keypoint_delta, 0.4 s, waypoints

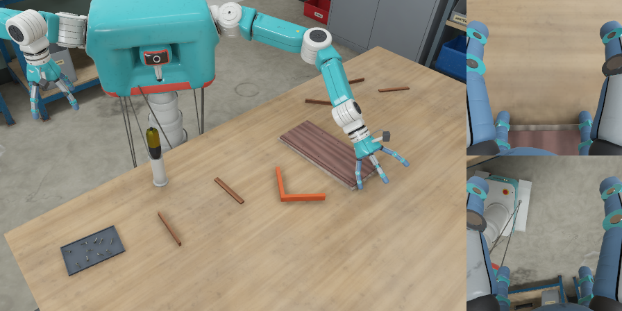R -499 638 916, 0 100 0, -93 0 37, 126, tips 0 -73 123, 72 0 123, 0 72 123, -72 0 123. L 447 852 836, 50 64 -59, -25 -54 -80, 126, tips 0 73 123, 73 0 123, 0 -73 123, -73 0 123. Base. Camera 903, 0 68 73, 100 0 0

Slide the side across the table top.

R500500500t500500500i500500500m500500500r500500500 L477500525500500500499500500r500500500 B500500500
